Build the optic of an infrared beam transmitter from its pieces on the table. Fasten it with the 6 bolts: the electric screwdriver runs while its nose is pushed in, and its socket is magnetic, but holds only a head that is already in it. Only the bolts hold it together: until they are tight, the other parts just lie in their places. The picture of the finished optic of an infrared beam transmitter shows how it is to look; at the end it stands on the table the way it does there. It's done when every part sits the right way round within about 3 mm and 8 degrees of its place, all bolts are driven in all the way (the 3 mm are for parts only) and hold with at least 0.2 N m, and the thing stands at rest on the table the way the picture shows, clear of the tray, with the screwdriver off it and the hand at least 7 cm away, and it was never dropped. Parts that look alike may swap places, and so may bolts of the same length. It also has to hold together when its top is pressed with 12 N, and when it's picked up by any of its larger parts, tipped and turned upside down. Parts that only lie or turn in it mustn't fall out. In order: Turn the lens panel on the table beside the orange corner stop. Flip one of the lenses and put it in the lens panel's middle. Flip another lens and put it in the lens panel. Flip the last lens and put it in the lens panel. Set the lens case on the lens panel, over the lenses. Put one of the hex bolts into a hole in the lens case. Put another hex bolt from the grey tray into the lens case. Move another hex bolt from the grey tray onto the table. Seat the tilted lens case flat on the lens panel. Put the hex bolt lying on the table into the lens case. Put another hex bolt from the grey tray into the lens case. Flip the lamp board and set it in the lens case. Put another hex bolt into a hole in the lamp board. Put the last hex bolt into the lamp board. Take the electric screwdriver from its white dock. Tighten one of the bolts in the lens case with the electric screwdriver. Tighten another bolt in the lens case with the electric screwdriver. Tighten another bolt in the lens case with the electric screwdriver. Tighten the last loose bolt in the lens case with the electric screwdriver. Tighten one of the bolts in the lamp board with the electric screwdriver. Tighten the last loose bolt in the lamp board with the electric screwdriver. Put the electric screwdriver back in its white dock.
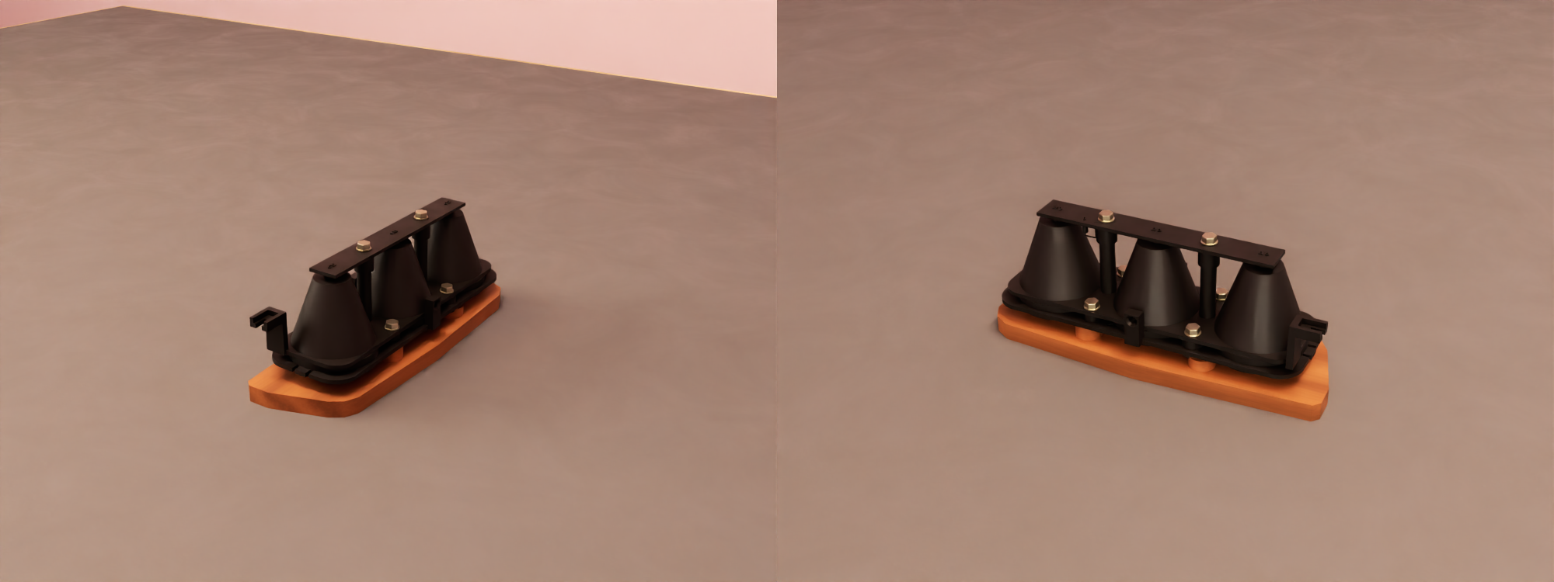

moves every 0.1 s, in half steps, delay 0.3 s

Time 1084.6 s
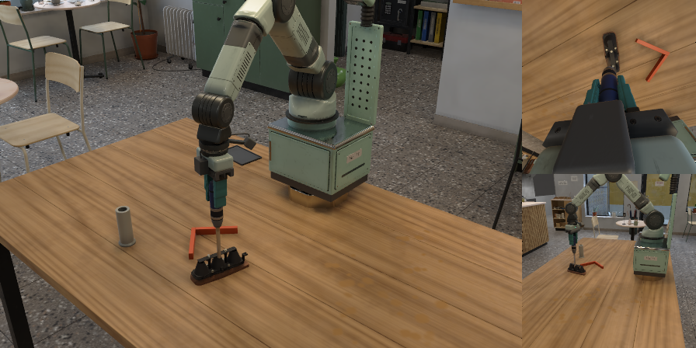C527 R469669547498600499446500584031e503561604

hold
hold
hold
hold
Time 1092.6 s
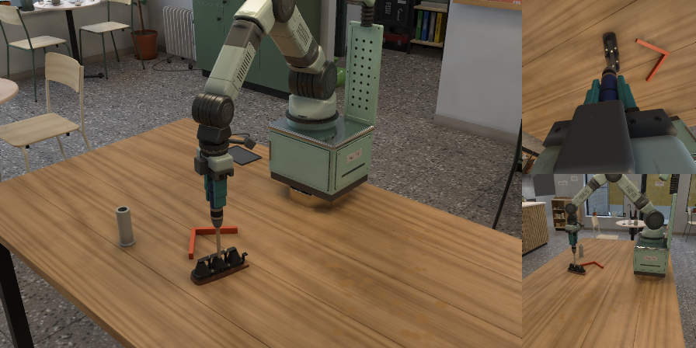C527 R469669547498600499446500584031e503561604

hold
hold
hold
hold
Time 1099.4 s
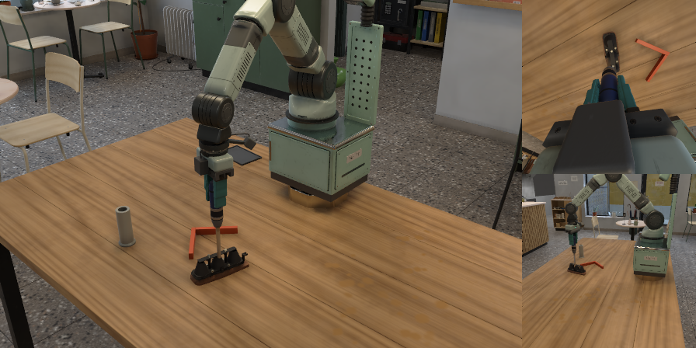C527 R469669547498600499446500584031e503561604

hold
hold
hold
hold
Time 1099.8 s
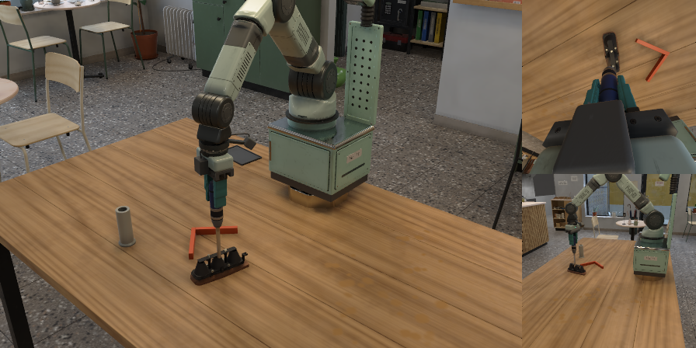C527 R469669547498600499446500584031e503561604

hold
hold
hold
hold
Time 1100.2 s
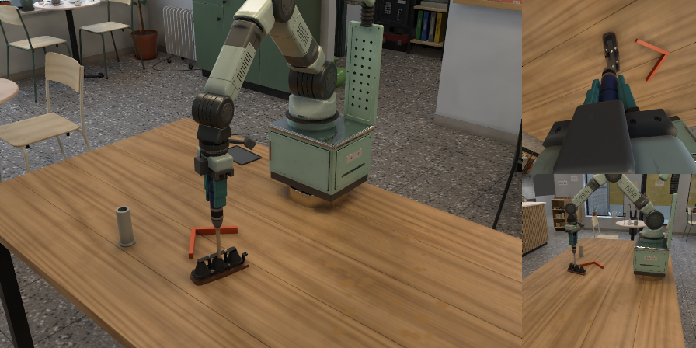C527 R469669547498600499446500584031e503561604

hold
hold
hold
hold
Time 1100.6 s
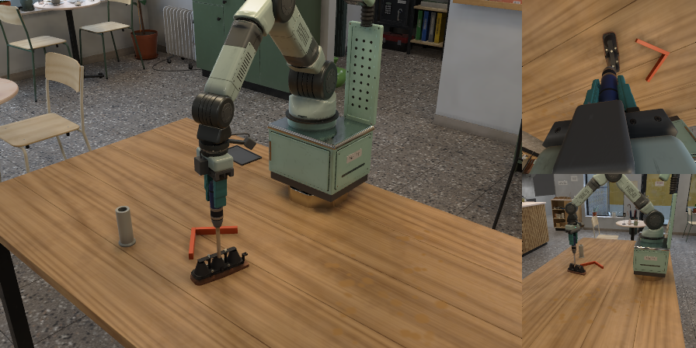C527 R469669547498600499446500584031e503561604

hold
R500498498
R502496498
R502492498
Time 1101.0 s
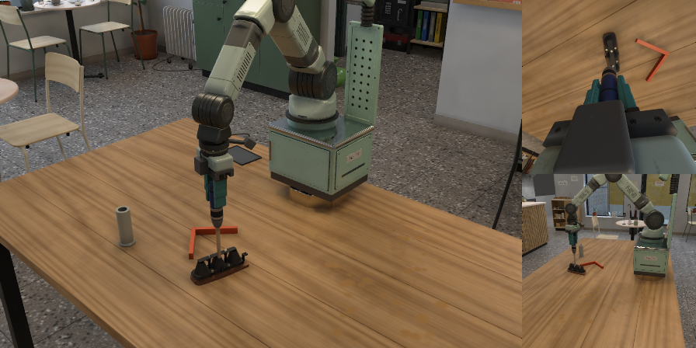C527 R469669547498600499446500584031e503561604

R502486498
R500480498
R496472497
R488470500
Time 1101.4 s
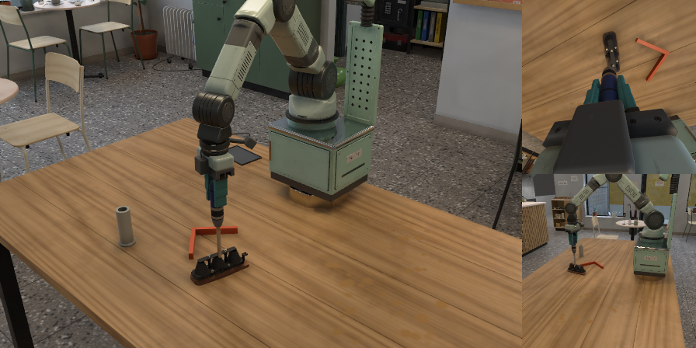C527 R469669546498600499446500584031e504561604

R480470501
R473474502
R472476500
R478482501
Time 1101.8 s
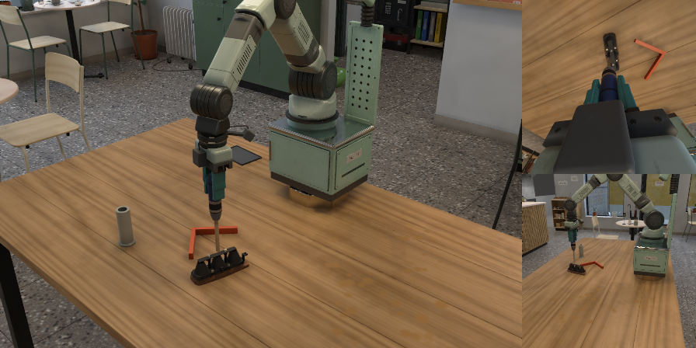C527 R468663546498600499446500584031e504560605

R484488500
hold
hold
R500498500
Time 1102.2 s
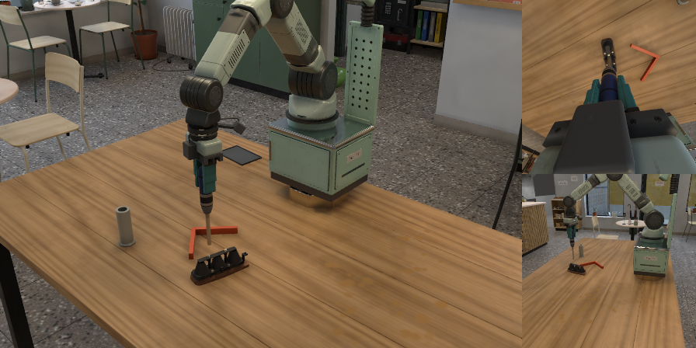C527 R463659546498600499446500584031e503559607

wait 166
R500500500
R500506500
R500514500
R500522498
R498526498
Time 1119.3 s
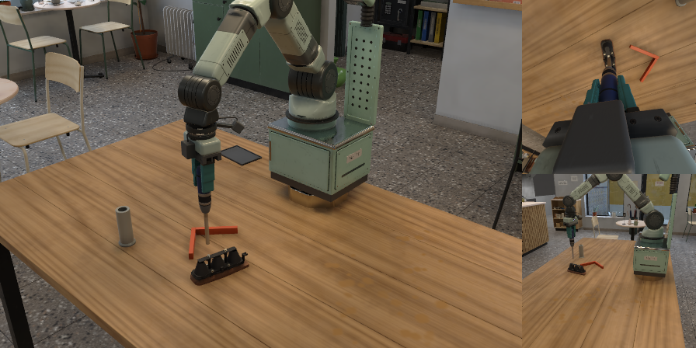C527 R462659546498600499446500584031e502560607

R498524498
R500518500
R500510500
R500504500
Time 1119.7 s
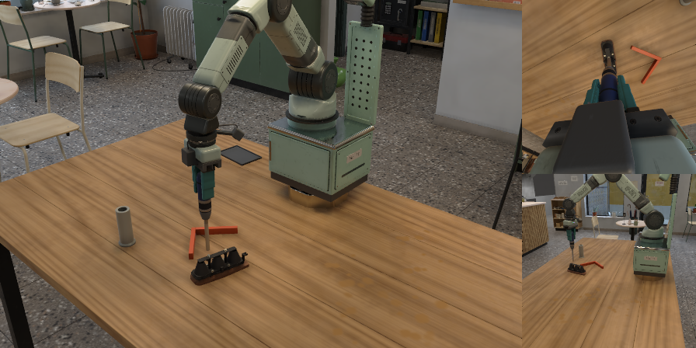C527 R462664546498600499446500584031e501561605

hold
R500500500
hold
hold
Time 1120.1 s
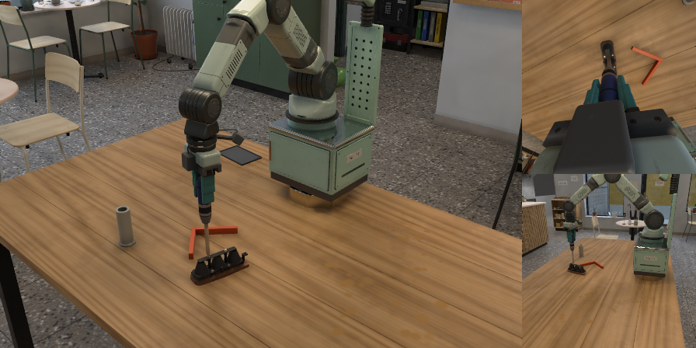C527 R462666546498600499446500584031e501563604

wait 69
R502500500
hold
R502500500
R500500500
R500502500
hold
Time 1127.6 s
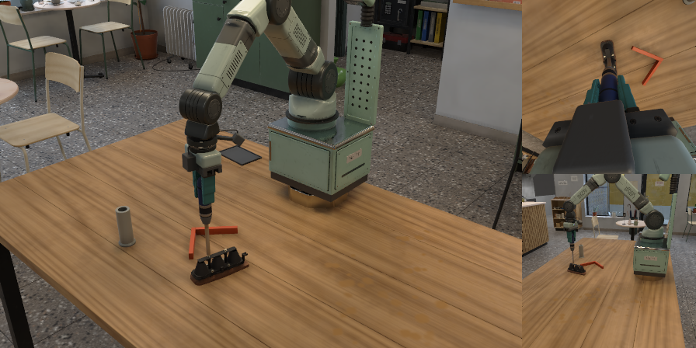C527 R462667546498600499446500584031e501563604

R500500500
R500500500
hold
hold
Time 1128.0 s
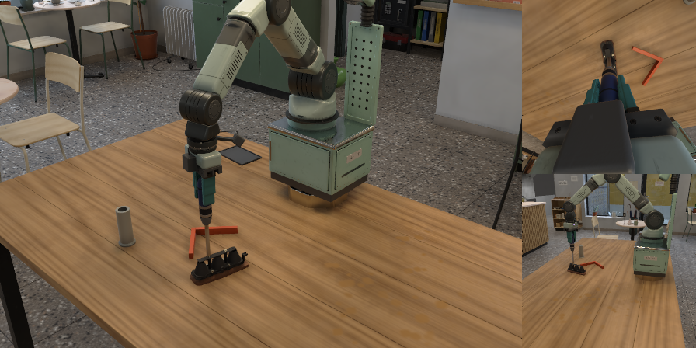C527 R462667546498600499446500584031e501563604

hold
hold
hold
hold
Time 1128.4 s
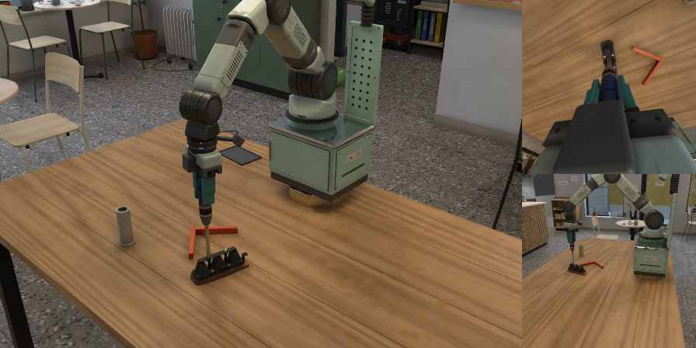C527 R462667546498600499446500584031e501563604

hold
hold
hold
hold
hold
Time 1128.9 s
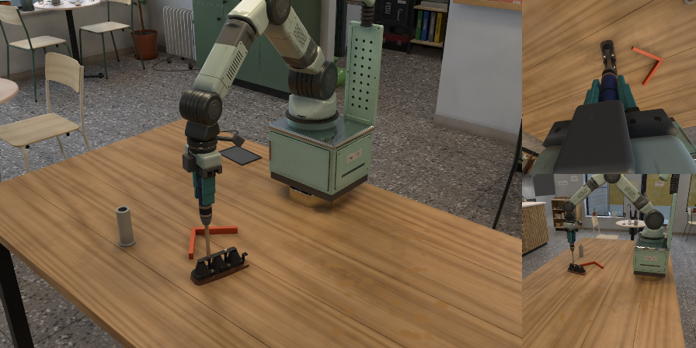C527 R462667546498600499446500584031e501563604

hold
hold
hold
hold
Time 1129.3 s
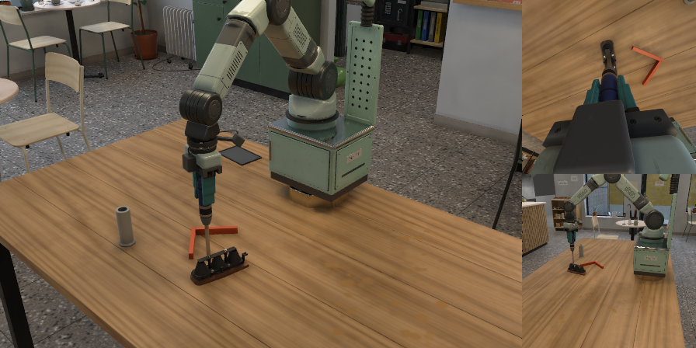C527 R462667546498600499446500584031e501563604

hold
hold
hold
hold
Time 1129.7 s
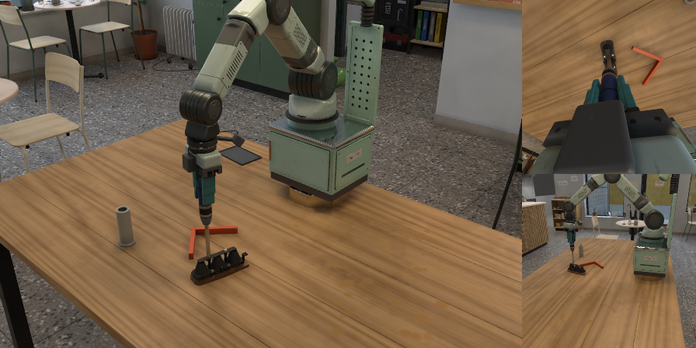C527 R462667546498600499446500584031e501563604

hold
hold
hold
hold
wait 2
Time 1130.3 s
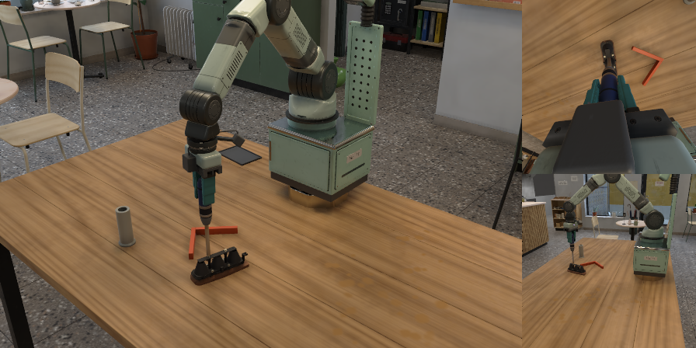C527 R462667546498600499446500584031e501563604

hold
hold
hold
hold
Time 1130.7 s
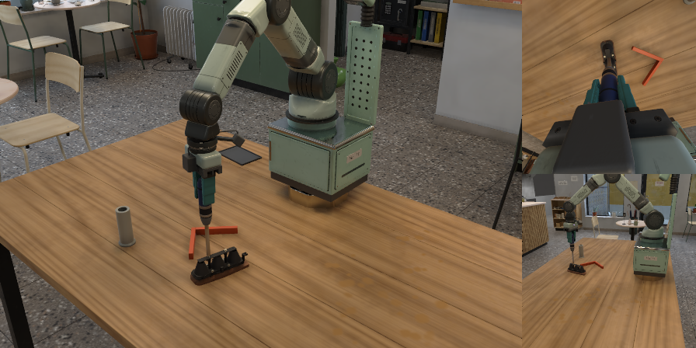C527 R462667546498600499446500584031e501563604

hold
hold
hold
hold
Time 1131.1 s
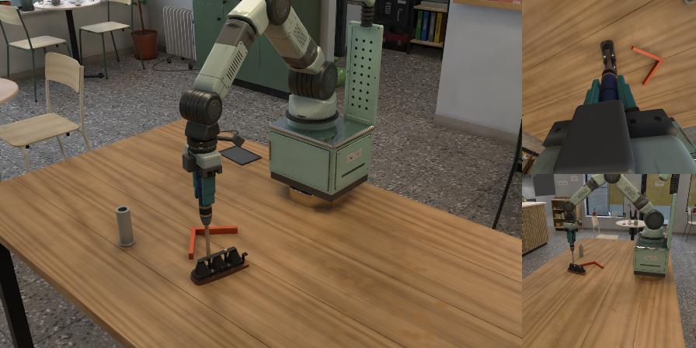C527 R462667546498600499446500584031e501563604

hold
hold
hold
hold
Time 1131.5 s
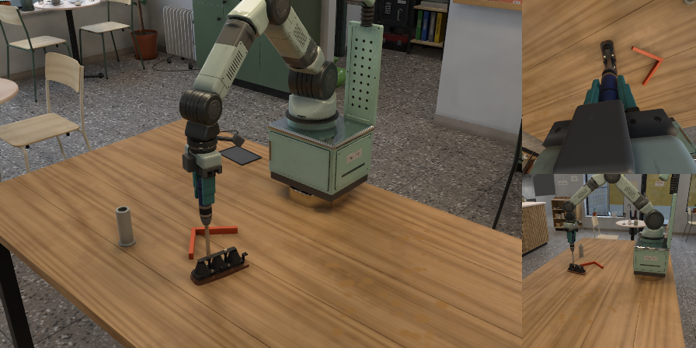C527 R462667546498600499446500584031e501563604

hold
hold
hold
hold
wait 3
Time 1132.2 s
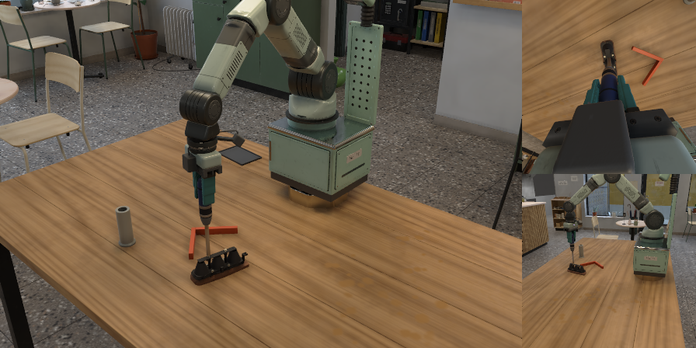C527 R462667546498600499446500584031e501563604

hold
hold
hold
hold
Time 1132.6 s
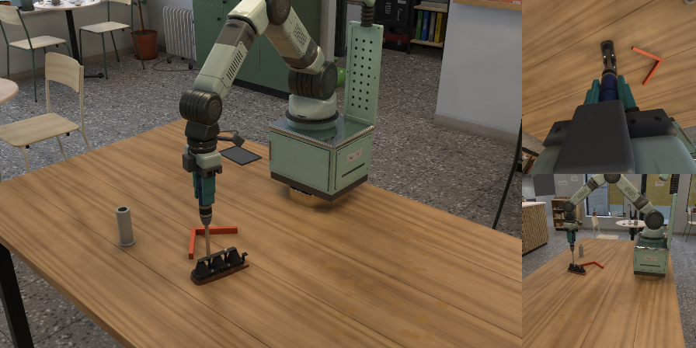C527 R462667546498600499446500584031e501563604

hold
hold
hold
hold
hold
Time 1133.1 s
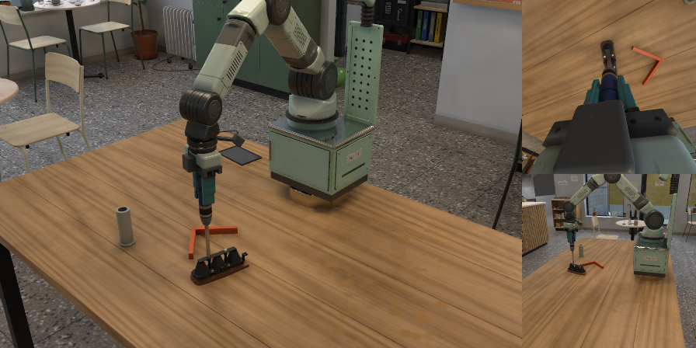C527 R462667546498600499446500584031e501563604

hold
hold
hold
hold
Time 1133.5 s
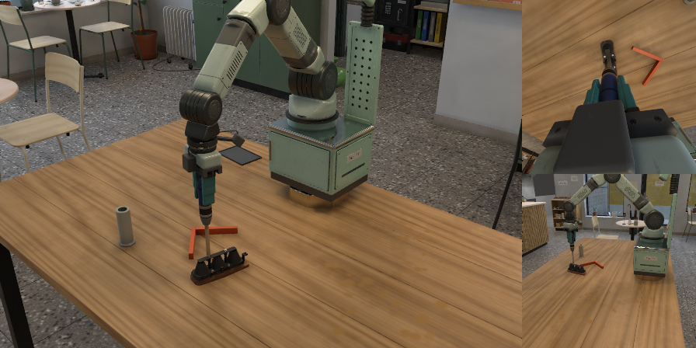C527 R462667546498600499446500584031e501563604

hold
hold
hold
hold
hold
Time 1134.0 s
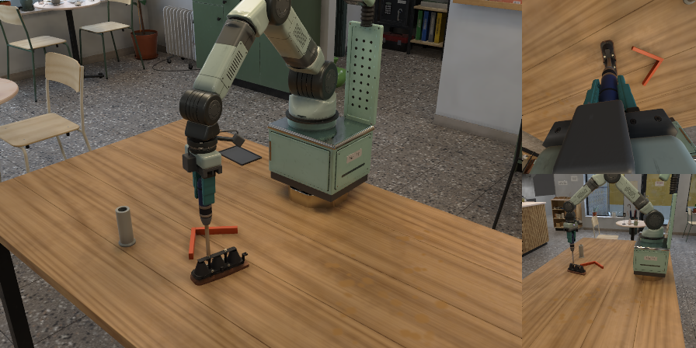C527 R462667546498600499446500584031e501563604

hold
hold
hold
hold
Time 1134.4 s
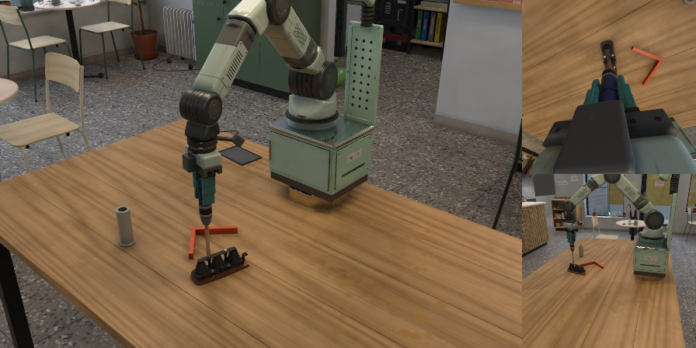C527 R462667546498600499446500584031e501563604

hold
hold
hold
hold
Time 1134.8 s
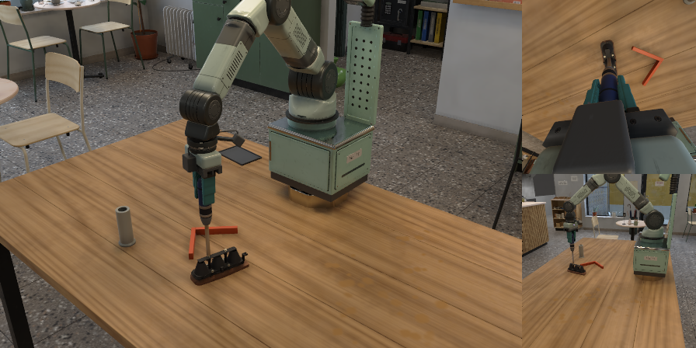C527 R462667546498600499446500584031e501563604

hold
hold
hold
hold
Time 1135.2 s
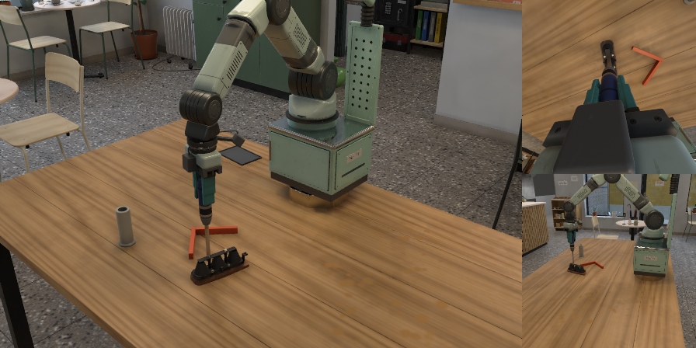C527 R462667546498600499446500584031e501563604

hold
hold
hold
hold
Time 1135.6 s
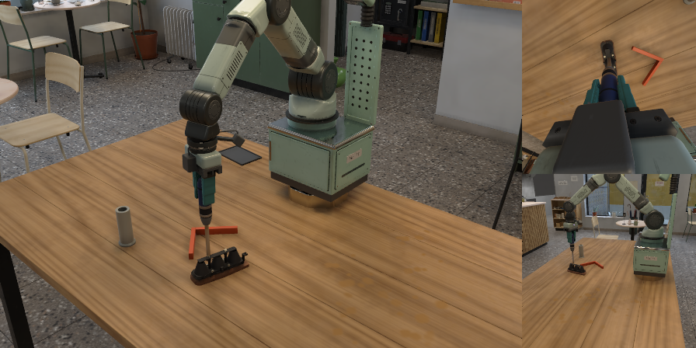C527 R462667546498600499446500584031e501563604

hold
hold
hold
hold
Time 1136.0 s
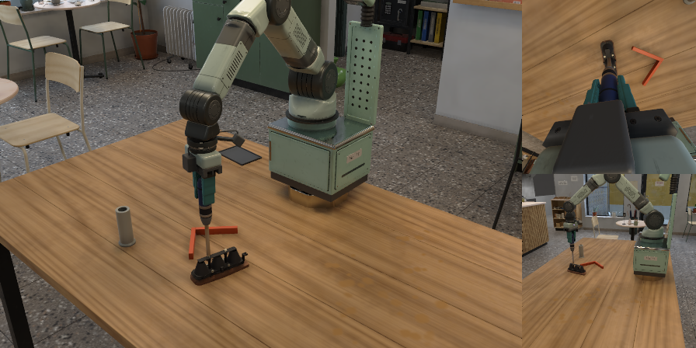C527 R462667546498600499446500584031e501563604

hold
hold
hold
hold
hold
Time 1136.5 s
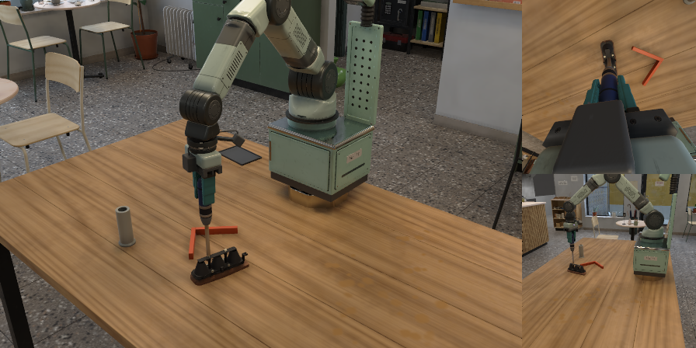C527 R462667546498600499446500584031e501563604

hold
hold
hold
hold
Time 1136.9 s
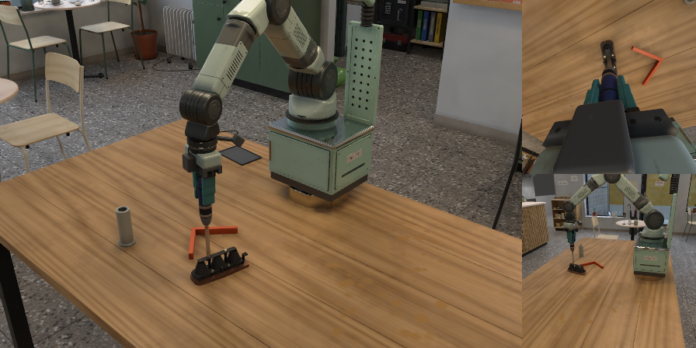C527 R462667546498600499446500584031e501563604

hold
hold
hold
hold
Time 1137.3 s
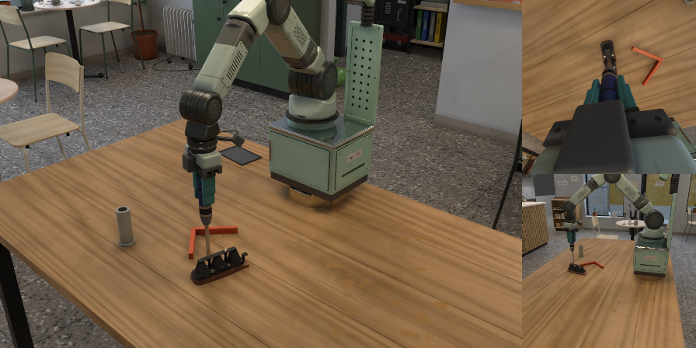C527 R462667546498600499446500584031e501563604

hold
hold
hold
hold
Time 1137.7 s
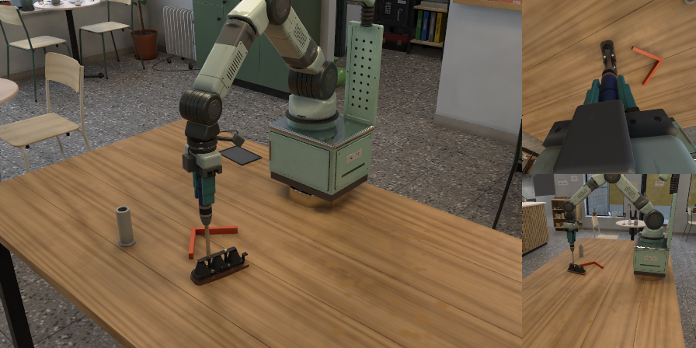C527 R462667546498600499446500584031e501563604

hold
hold
hold
hold
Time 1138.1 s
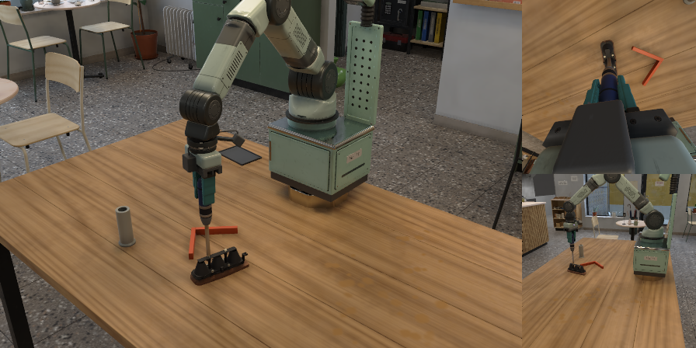C527 R462667546498600499446500584031e501563604

hold
hold
hold
hold
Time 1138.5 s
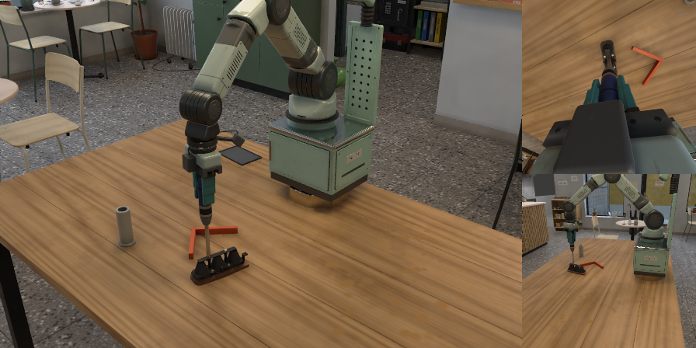C527 R462667546498600499446500584031e501563604

hold
hold
hold
hold
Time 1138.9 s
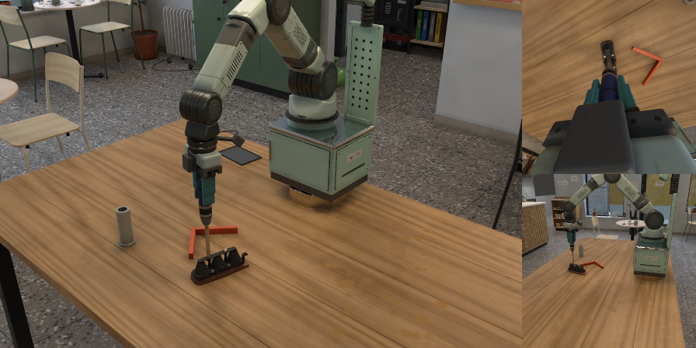C527 R462667546498600499446500584031e501563604

hold
hold
hold
hold
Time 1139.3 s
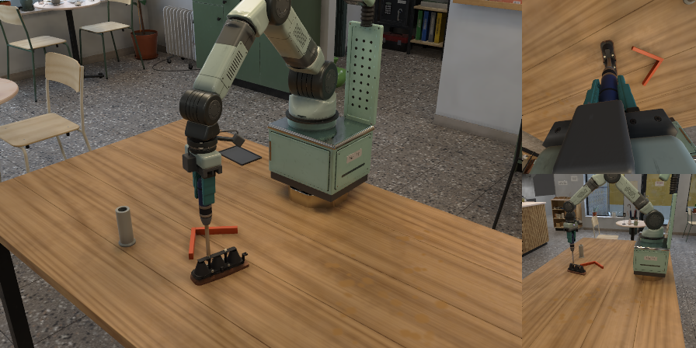C527 R462667546498600499446500584031e501563604

hold
hold
hold
hold
hold
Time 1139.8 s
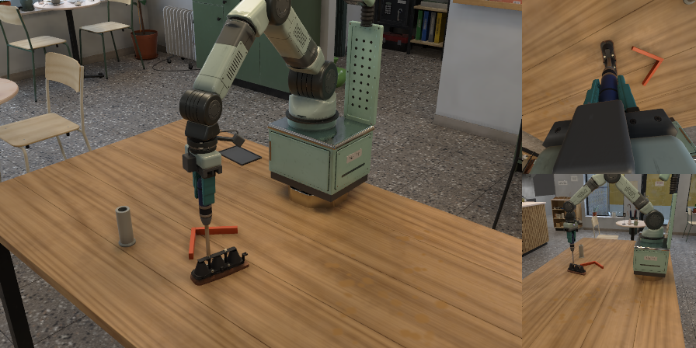C527 R462667546498600499446500584031e501563604

hold
hold
hold
hold
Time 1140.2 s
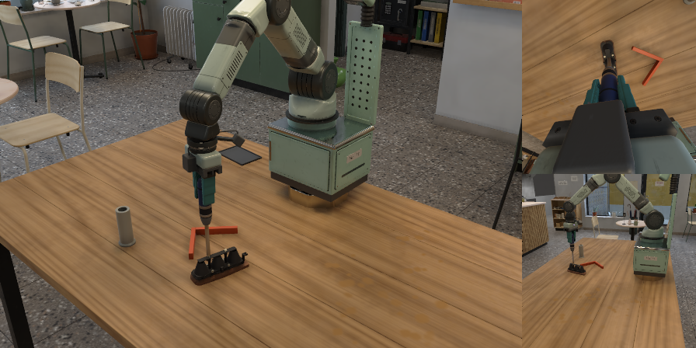C527 R462667546498600499446500584031e501563604

hold
hold
hold
hold
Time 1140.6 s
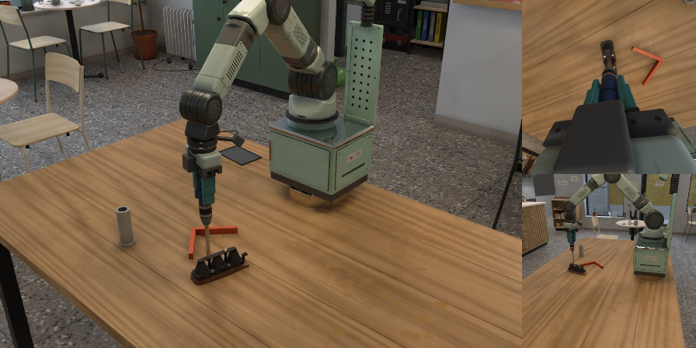C527 R462667546498600499446500584031e501563604

hold
hold
hold
hold
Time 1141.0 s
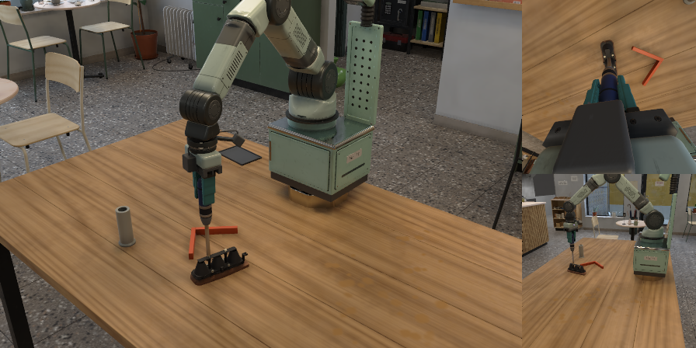C527 R462667546498600499446500584031e501563604

hold
hold
hold
hold
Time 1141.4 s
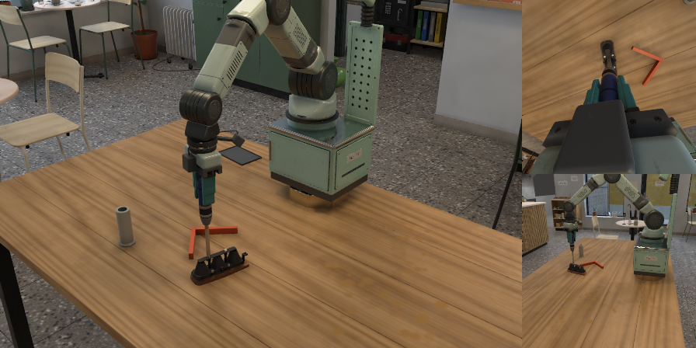C527 R462667546498600499446500584031e501563604

hold
hold
R500498500
R500496500
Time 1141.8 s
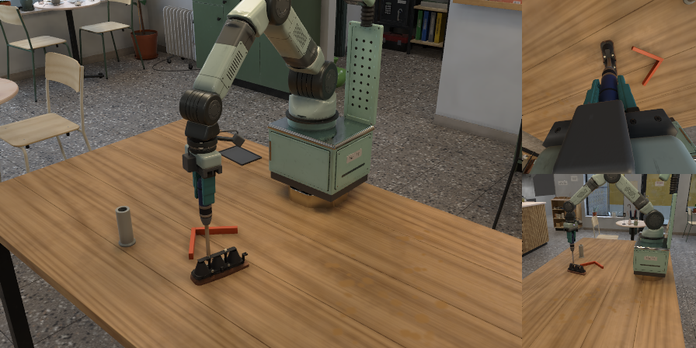C527 R462667546498600499446500584031e501563604

hold
R500496502
hold
hold
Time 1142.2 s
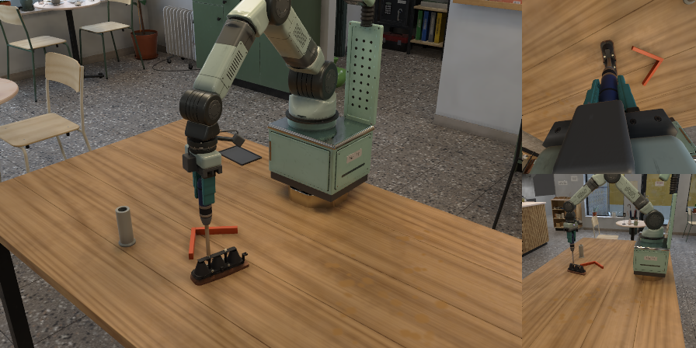C527 R462667546498600499446500584031e501563604

hold
hold
hold
hold
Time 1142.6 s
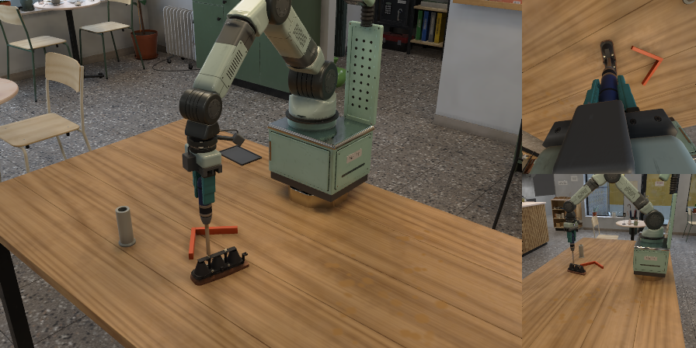C527 R462667546498600499446500584031e501563604

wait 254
R498498498
hold
R500498498
R502498498
hold
R500498498
